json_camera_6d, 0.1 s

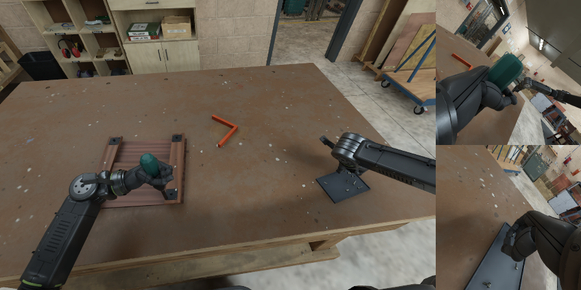R 430 91 678, 0 66 75, 93 -27 25, 0, tips 15 34 90, 16 45 91, 5 37 56, -8 35 50, -18 34 45. L -111 80 477, 92 29 -27, -39 74 -54, 0, tips 14 -39 97, 19 -19 92, 6 -34 63, -8 -32 62, -19 -31 60. Base. Camera 599, 0 -66 -75
{"right": {"position": [0.430, 0.091, 0.678], "rotation": [-0.368, -0.701, 0.611, 0.930, -0.274, 0.245], "gripper": 0.000, "thumb": [0.015, 0.034, 0.090], "index": [0.016, 0.045, 0.091], "middle": [0.005, 0.037, 0.056], "ring": [-0.008, 0.035, 0.050], "little": [-0.018, 0.034, 0.045]}, "left": {"position": [-0.111, 0.080, 0.477], "rotation": [-0.044, -0.604, -0.795, -0.389, 0.744, -0.544], "gripper": 0.000, "thumb": [0.014, -0.039, 0.097], "index": [0.019, -0.019, 0.092], "middle": [0.006, -0.034, 0.063], "ring": [-0.008, -0.032, 0.062], "little": [-0.019, -0.031, 0.060]}, "base": [0.000, 0.000, 0.000]}

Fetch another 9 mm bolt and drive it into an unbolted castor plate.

{"right": {"position": [0.421, 0.090, 0.672], "rotation": [-0.396, -0.692, 0.604, 0.918, -0.295, 0.265], "gripper": 0.000, "thumb": [0.015, 0.036, 0.089], "index": [0.016, 0.043, 0.090], "middle": [0.005, 0.037, 0.056], "ring": [-0.008, 0.035, 0.049], "little": [-0.018, 0.034, 0.044]}, "left": {"position": [-0.107, 0.074, 0.479], "rotation": [-0.025, -0.644, -0.765, -0.390, 0.711, -0.585], "gripper": 0.000, "thumb": [0.020, -0.054, 0.091], "index": [0.022, -0.004, 0.075], "middle": [0.006, -0.034, 0.059], "ring": [-0.009, -0.034, 0.055], "little": [-0.018, -0.033, 0.050]}, "base": [0.000, 0.000, 0.000]}
